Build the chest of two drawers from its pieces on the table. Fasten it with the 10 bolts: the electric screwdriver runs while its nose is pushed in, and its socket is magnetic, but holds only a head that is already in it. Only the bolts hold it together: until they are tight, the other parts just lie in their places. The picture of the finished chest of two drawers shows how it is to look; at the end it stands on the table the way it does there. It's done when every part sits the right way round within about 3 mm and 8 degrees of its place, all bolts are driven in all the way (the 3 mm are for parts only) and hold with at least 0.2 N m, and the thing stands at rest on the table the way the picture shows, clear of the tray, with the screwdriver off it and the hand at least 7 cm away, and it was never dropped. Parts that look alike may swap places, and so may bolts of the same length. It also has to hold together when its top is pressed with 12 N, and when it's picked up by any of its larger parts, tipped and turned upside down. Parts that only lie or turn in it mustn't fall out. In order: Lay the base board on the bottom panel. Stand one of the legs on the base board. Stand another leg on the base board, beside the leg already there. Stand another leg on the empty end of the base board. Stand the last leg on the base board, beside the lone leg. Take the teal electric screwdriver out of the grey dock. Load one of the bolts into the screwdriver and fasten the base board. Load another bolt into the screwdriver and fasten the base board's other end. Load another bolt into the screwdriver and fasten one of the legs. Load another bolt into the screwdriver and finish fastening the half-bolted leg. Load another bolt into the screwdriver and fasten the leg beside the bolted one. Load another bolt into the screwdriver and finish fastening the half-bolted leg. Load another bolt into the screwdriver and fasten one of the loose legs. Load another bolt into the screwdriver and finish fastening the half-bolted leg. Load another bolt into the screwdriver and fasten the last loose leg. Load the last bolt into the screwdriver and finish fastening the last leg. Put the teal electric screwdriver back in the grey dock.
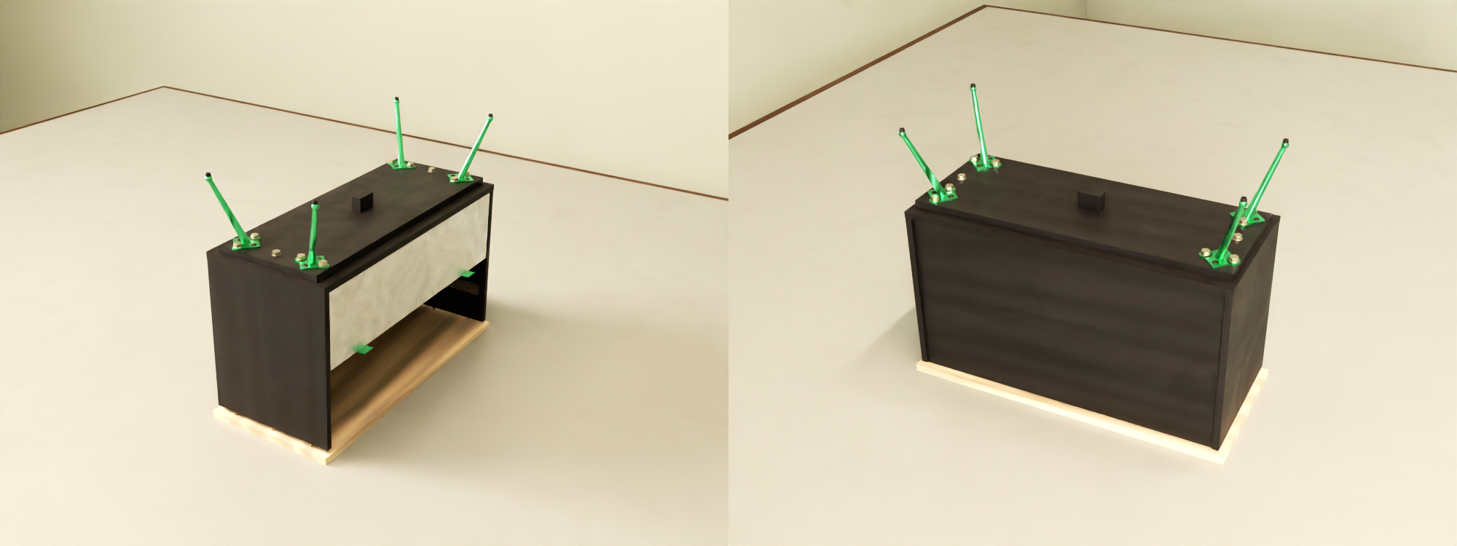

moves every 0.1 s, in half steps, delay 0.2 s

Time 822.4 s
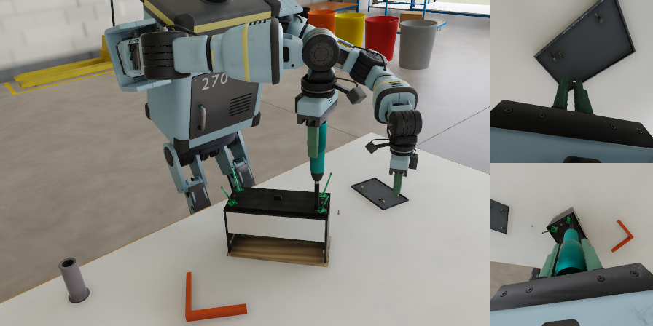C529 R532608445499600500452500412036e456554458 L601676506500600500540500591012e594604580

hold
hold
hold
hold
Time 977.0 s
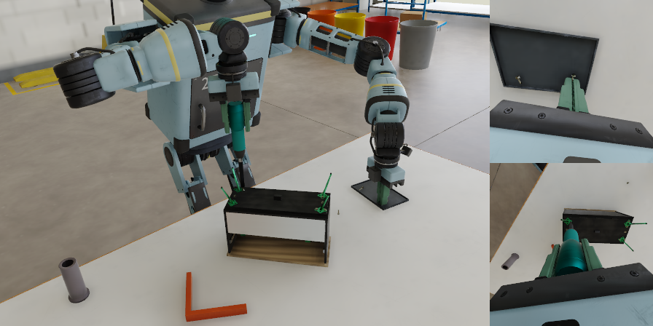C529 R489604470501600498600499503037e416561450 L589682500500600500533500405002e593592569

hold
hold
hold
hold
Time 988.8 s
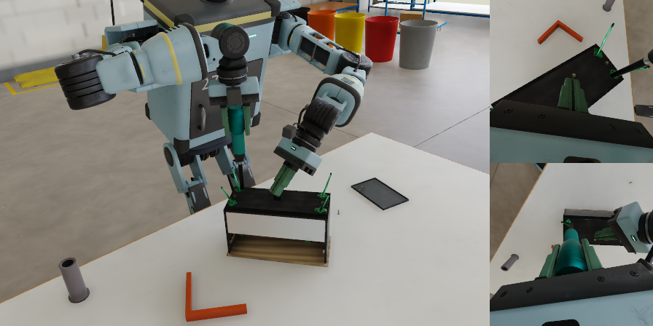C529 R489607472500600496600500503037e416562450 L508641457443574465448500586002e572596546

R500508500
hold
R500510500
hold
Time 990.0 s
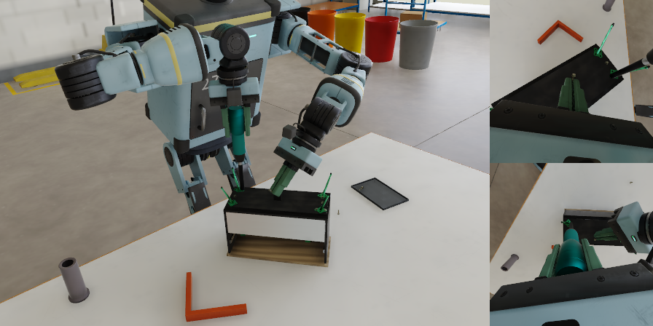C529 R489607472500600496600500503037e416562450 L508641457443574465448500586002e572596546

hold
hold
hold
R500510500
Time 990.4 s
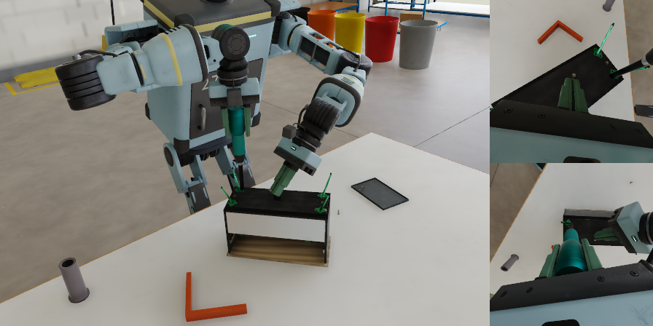C529 R489607472500600496600500503037e416562449 L508641457443574465448500586002e572596546

R500510498
hold
hold
R498512500
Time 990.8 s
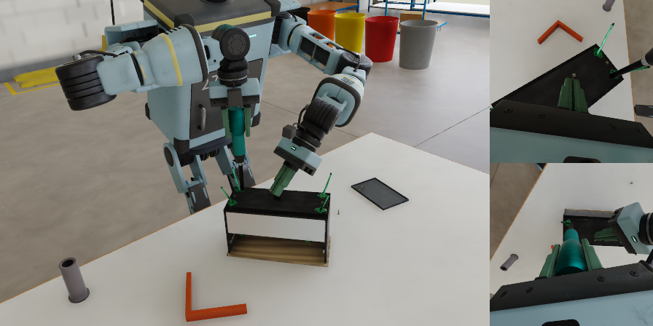C529 R489607471500600497600500504037e416562449 L508641457443574465448500586002e572596546

hold
hold
R500512498
hold
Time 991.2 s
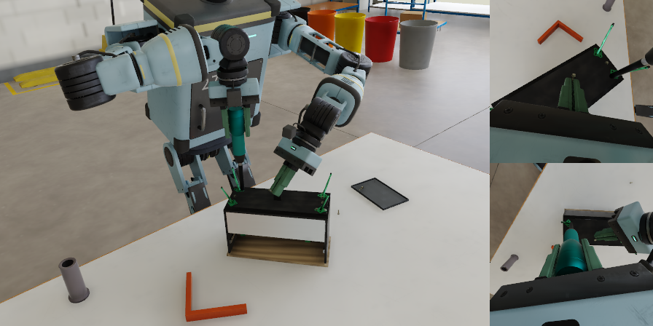C529 R489607472500600497600500504037e416562449 L508641457443574465448500586002e572596546

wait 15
L500506500
L498510502
hold
hold
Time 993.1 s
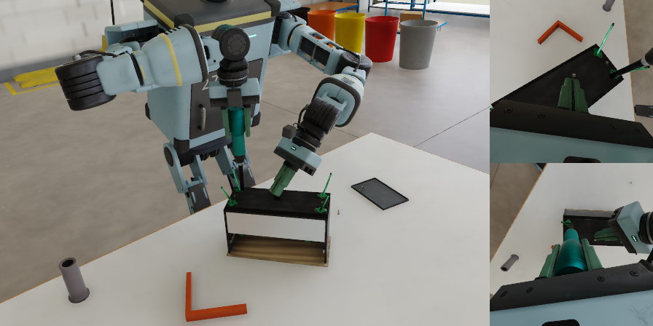C529 R489607471500600497600500503037e416562449 L508641457443574465448500586002e572596546

hold
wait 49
R498510498
R498498498
R498480498
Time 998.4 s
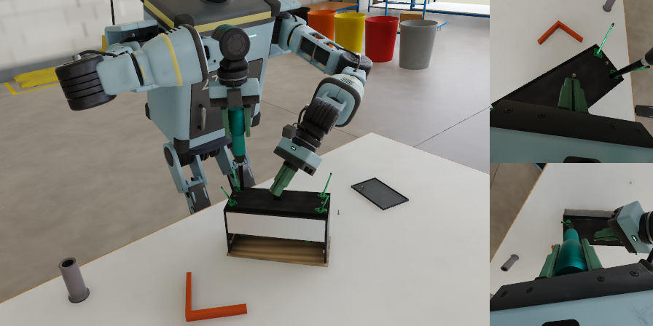C529 R489607471500600497600500503037e416562449 L508641457443574465448501586002e573596546

R500458500
R502436502
R504428501500500498500e507460506 L500500502
R508432500503500497500 L502486502e507486497
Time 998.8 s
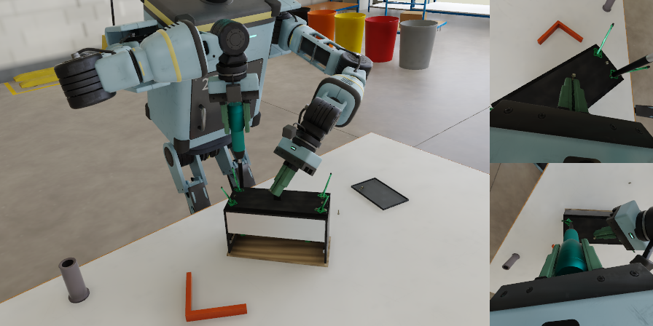C529 R489601471500600497600500503037e417559450 L508641457443574465448500586002e573596546

R516442499506500493500 L509466504
R530456502508500490500 L519450508
R540480503511500486500 L529452518
R549496502512500482500 L535452526
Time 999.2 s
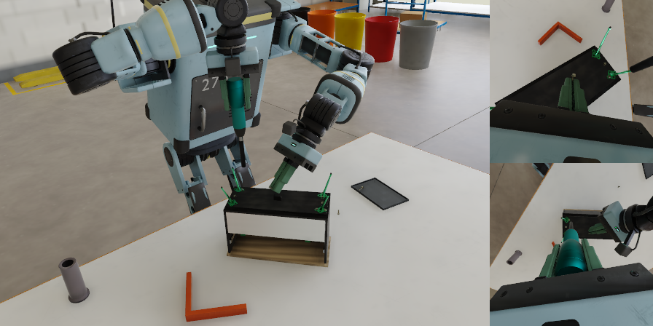C529 R491587471504600500600496503037e418553451 L509636458443575465448500586002e575592547

R549502498514500481500 L546464532502498500500
R547500498514500481500 L557480539
R549500498514500481500 L570496548502498498500
R553500501514500481500 L579506552502496498500
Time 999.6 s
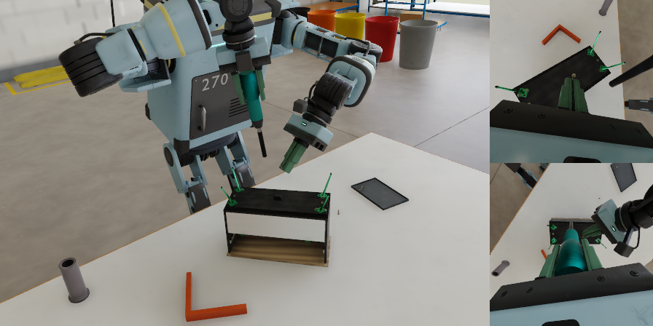C529 R502586472517598510598483502037e421557450 L518626464444575465447500585002e584588554

R554502503514500481500 L582510554502496498500
R553502501514500481500 L582510556502496498500
R553504501514500481500 L580512558502496498500
R555508502514500481500e515522499 L581514560502496498500e537496577
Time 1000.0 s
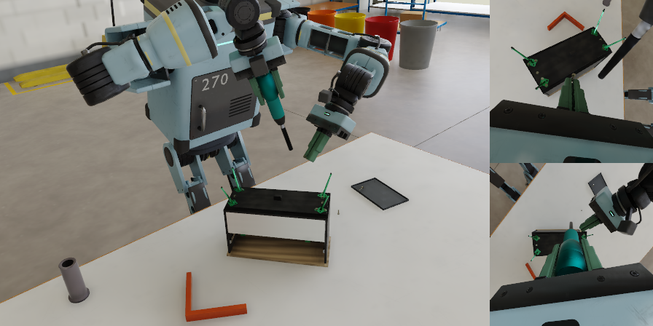C529 R513586472531593520595468500037e425561449 L535627475445576464445500583002e594588569

R555510502514500481500 L580512558502496498500
R555510502514500481500 L575508551500496498500
R550516505514500483500 L558508537
R546520506511500486500 L538504522502498500500
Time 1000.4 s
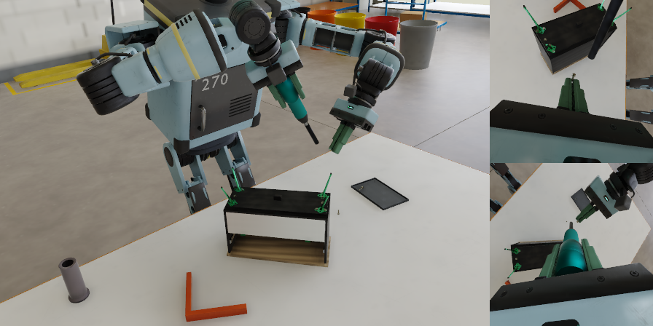C529 R525588472544585530589455496037e429567449 L553629488448577463442499582002e601588585

R535522509506500489500 L518502510502498500500
R524524511503500495500
R516522510
R513514507500500498500
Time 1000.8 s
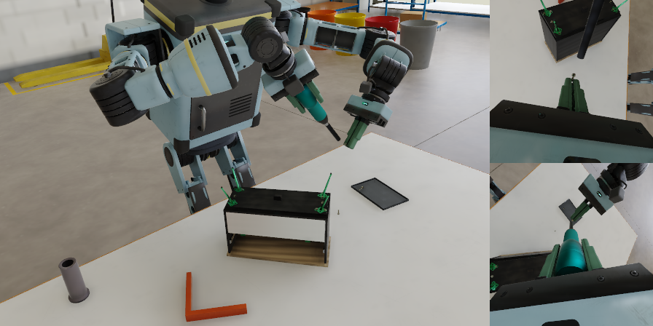C529 R534593474551578535585448492037e433572450 L560630492448577463441499581002e602588589

R505506503
R500502502 L500500502
hold
hold
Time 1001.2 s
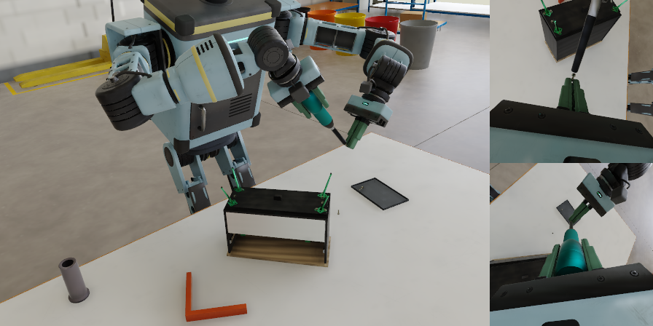C529 R537596475552578536584447492037e434573450 L560630492448577463441499581002e602588589

L500500500
hold
hold
L500500500
R500498500
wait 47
R502500500
R505504505
R505506507504504501500
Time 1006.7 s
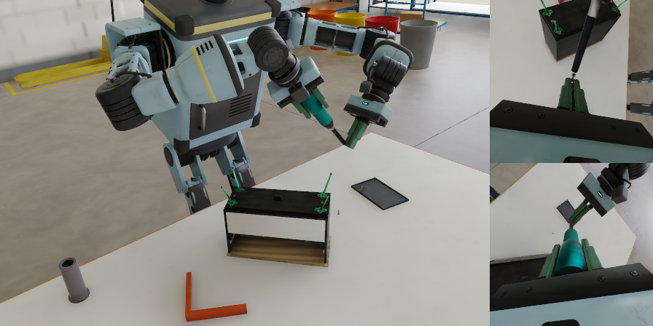C529 R537596475552578536584447492037e434574450 L560630492448577463441499581002e602588589

R503504507509512506500
R500500502514520509500
R498500500518526512500
R498500500520528512500
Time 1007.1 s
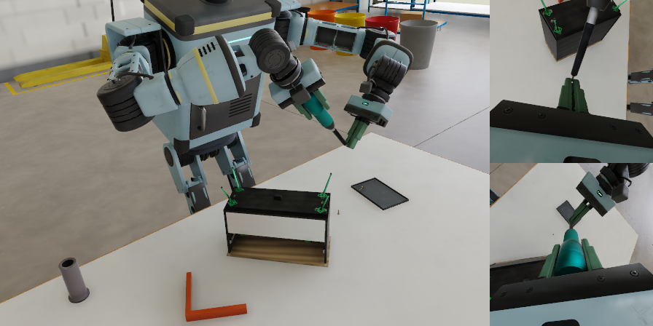C529 R537597476552578536585450485037e434574450 L560630493448577463441499581002e602588589

R500498498520528512500
R502496498520528512500e500488500
R503496503520528512500
R501494504520530512500
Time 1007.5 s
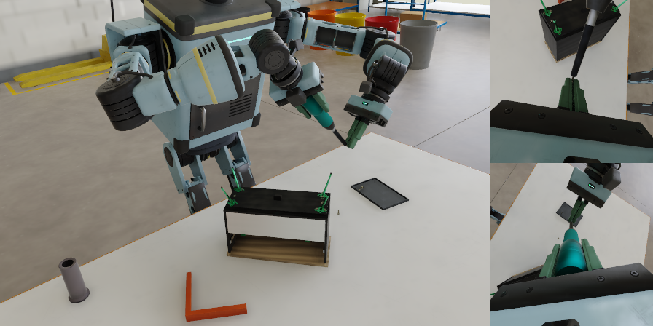C529 R537597476552577536584462461037e434573450 L560630492448577463441499581001e602588589

R497496503522534513500
R498498502526538514500
R498500502529542516500
R500498500531544519500
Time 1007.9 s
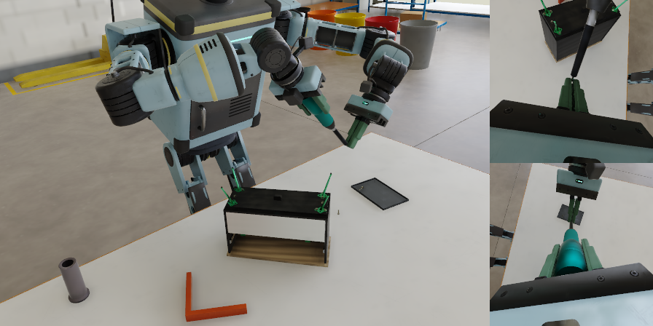C529 R537597477552578535574479436037e434571450 L560630492448577463441499581002e602588589

R500496502532546521500
R500496502532546521500
R500498502531546519500
R500498502533546519500e496486499
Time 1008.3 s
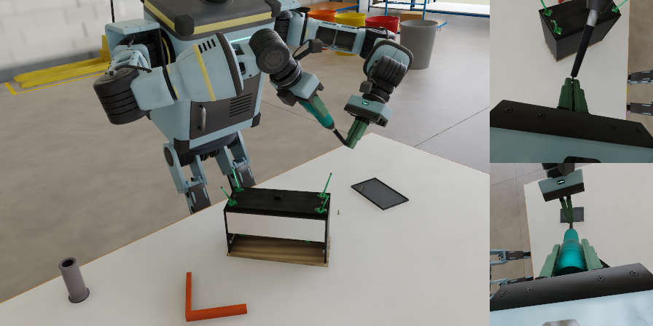C529 R537597477552578536550507413037e433569450 L560630492448577463441499581002e602588589

R500498502533546519500
R500498502532548521500
R499498504532548521500
R500498502534550522500
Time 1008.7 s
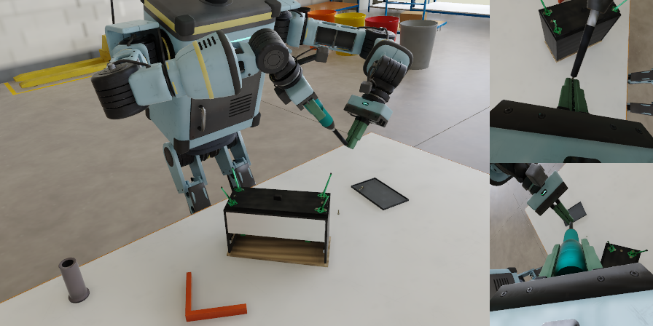C529 R537597477552577536514533407037e433567450 L560630492448577463441499581002e602588589

R500498502534550522500
R500498502527540518500
R500498502514520509500
hold
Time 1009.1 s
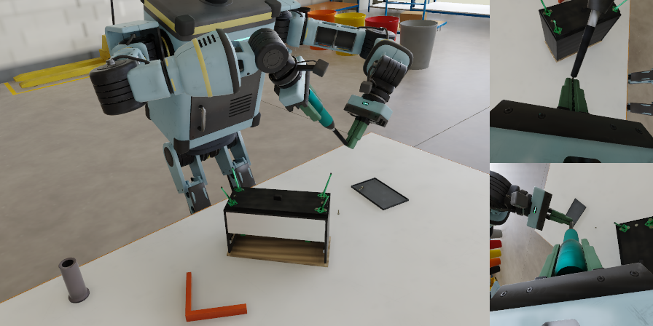C529 R537597478552577536475554420037e432565450 L560630492448577463441499581002e602588589

hold
hold
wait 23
L500502500500500500515
L500502500500500500510
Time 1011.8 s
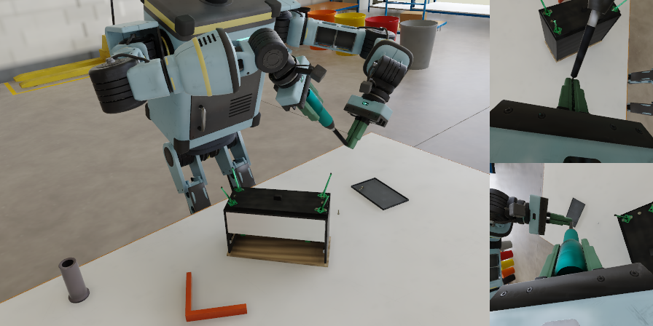C529 R537597478552577536469556423037e432565450 L560630492448577463441499581002e602588589

hold
hold
R500496498 L500498502
R497490497 L503494505502498500500
R487484495500500502500 L510490508506492501500
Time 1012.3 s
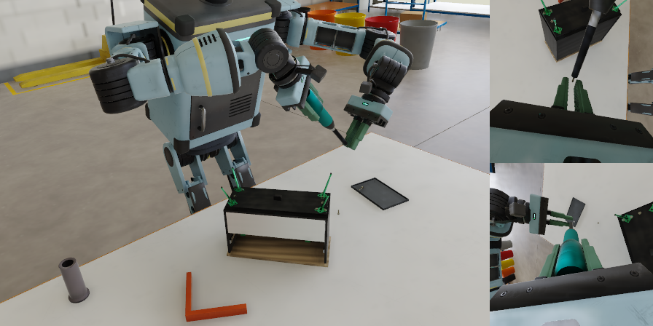C529 R537597478552577536469556423037e432565450 L560630493448577463441499581012e602588589

R472476490497502505500 L513496515514480503500
R455472488494502509500 L514508519525468507488
R439474489491500514500 L512522519535454509500
R429478489488498520500 L512534519543444511500
